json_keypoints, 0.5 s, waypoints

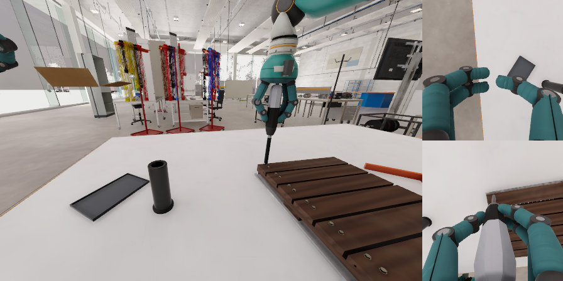R 573 -203 190, 4 0 -100, 0 -100 0, 19, tips 0 -18 144, 12 16 146, -12 20 146. L 518 374 292, 42 0 -91, 1 -100 0, 8, tips 0 13 129, 12 -12 131, -12 -12 131. Base. Head -4 20. Camera 197 -7 260, 94 -7 -34, -8 -100 0
{"right": {"points": [568.8, -203.3, 309.8, 573.1, -183.7, 189.9, 573.1, -222.3, 189.8], "thumb": [0.0, -17.7, 144.4], "index": [11.5, 15.9, 145.8], "middle": [-11.5, 20.2, 145.7]}, "left": {"points": [467.1, 373.7, 400.3, 518.0, 359.5, 291.7, 517.8, 387.7, 291.6], "thumb": [0.0, 13.2, 129.4], "index": [11.5, -12.2, 131.2], "middle": [-11.5, -12.1, 130.9]}, "base": [0.0, 0.0, 0.000], "head": [-0.076, 0.348]}

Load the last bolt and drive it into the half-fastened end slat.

{"right": {"points": [569.0, -204.5, 302.4, 572.7, -192.4, 182.5, 572.7, -215.9, 182.4], "thumb": [0.0, 5.3, 133.4], "index": [11.5, -2.1, 138.8], "middle": [-11.5, 1.1, 138.7]}, "left": {"points": [467.7, 373.5, 400.3, 518.6, 359.7, 291.6, 518.4, 387.2, 291.5], "thumb": [0.0, 12.6, 129.4], "index": [11.5, -11.6, 131.1], "middle": [-11.5, -11.7, 130.8]}, "base": [-0.2, 0.1, 0.000], "head": [-0.074, 0.348]}
